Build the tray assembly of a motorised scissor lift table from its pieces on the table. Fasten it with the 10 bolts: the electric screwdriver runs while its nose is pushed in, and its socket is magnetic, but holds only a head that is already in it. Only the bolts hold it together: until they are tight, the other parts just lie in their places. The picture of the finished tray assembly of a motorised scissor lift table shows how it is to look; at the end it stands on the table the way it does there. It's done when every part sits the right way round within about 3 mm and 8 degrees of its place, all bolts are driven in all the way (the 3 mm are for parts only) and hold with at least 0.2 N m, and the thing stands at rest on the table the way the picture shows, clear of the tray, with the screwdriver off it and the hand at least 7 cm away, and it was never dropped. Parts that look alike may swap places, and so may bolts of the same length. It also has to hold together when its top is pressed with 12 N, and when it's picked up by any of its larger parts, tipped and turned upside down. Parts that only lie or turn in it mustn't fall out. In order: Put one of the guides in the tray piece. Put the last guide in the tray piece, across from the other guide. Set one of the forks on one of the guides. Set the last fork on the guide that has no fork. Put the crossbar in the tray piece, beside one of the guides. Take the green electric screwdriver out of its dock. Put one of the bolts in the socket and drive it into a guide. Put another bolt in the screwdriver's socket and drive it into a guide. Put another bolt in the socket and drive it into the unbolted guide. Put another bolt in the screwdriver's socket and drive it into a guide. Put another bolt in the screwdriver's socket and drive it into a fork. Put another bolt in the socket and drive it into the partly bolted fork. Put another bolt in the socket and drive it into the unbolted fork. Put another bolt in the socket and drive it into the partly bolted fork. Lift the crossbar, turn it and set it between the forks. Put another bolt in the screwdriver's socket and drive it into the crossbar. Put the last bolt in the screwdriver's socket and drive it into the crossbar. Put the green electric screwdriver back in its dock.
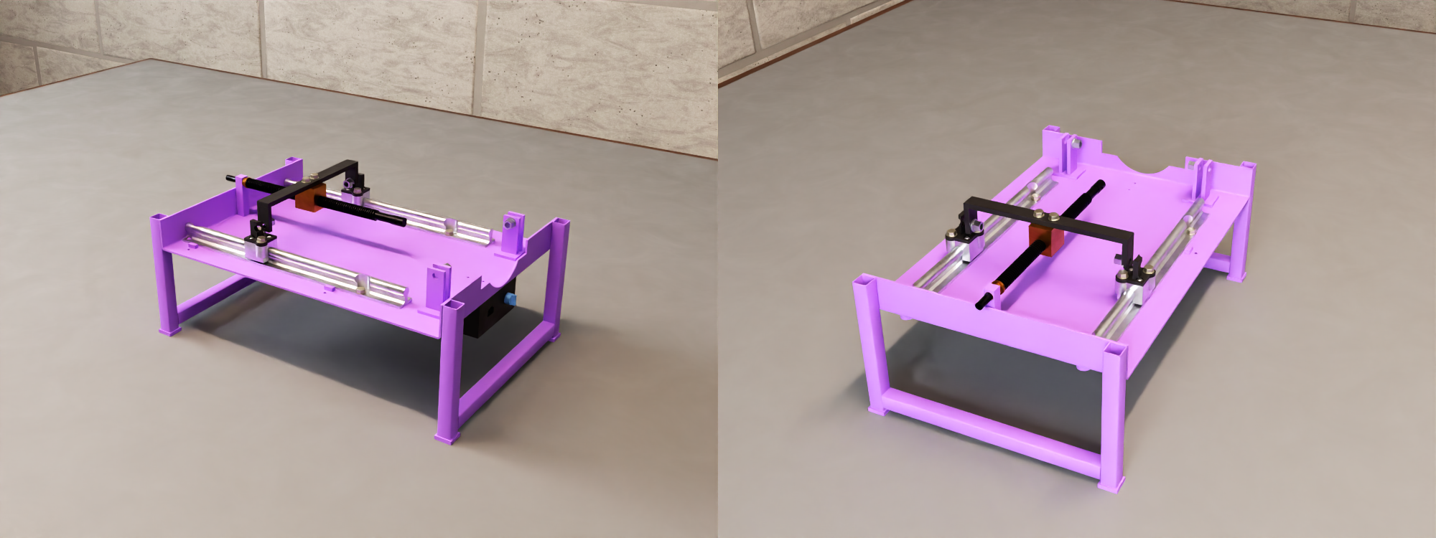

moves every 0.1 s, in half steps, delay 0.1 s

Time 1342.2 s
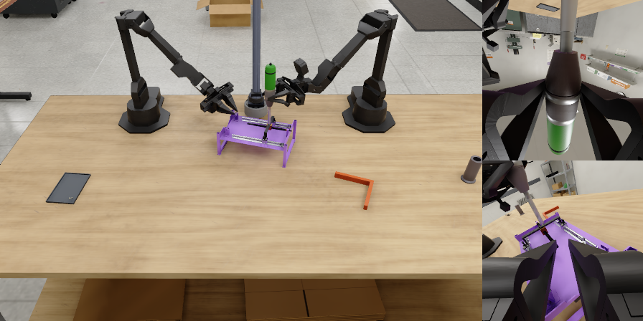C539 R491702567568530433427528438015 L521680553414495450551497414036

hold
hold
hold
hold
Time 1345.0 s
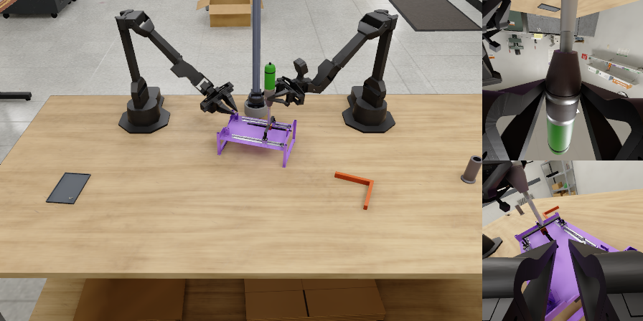C539 R491702567568530433427528438015 L521680554413495451549496413036

hold
hold
hold
hold
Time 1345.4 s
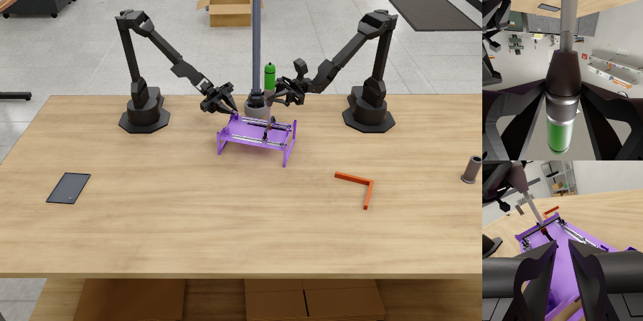C539 R491702567568530433427528438015 L521680554413495451549496413036

hold
hold
hold
hold
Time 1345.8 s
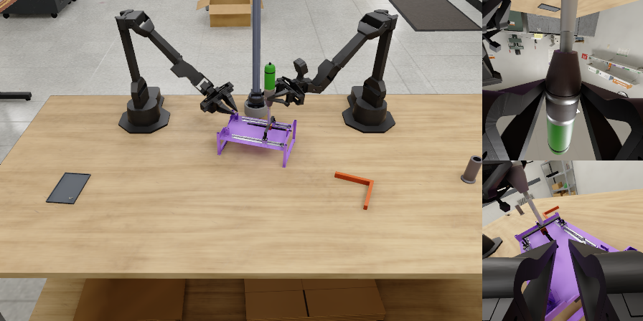C539 R491702567568530433427528438015 L521680554413495451549496413036

hold
hold
hold
hold
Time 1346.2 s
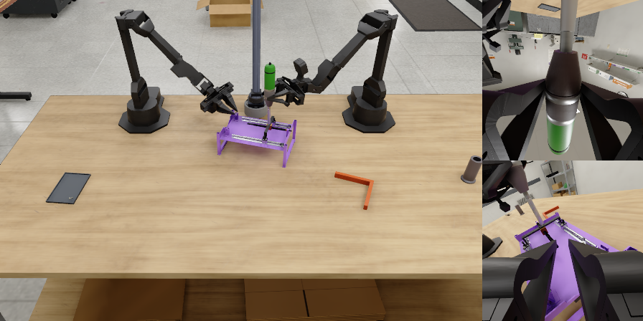C539 R491702567568530433427528438015 L521680554413495451549496413036

hold
hold
hold
hold
